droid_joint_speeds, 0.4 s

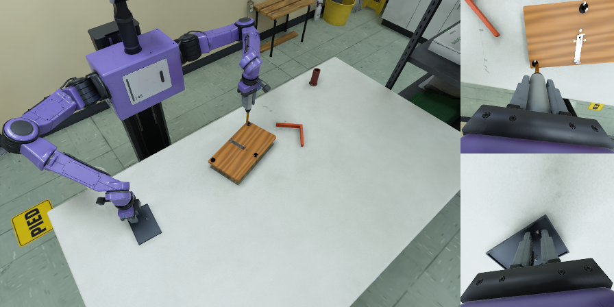R joints 119 58 35 106 -63 -67 -4, 470 -328 18, 0 1 -100, -87 49 1, 19. L joints 105 85 85 127 -43 -119 -98, 393 331 192, 1 0 -100, -2 -100 0, 32. Torso joints 688. Base. Camera 1097 -345 1088, -47 38 -79, 63 78 0

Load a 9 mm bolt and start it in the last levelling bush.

[-0.01, 0.00, 0.00, 0.00, 0.00, 0.01, 0.00, 0.80, 0.00, 0.00, 0.00, 0.00, -0.01, 0.01, 0.00, 1.00, 0.000, 0.000, 0.000, 0.000]
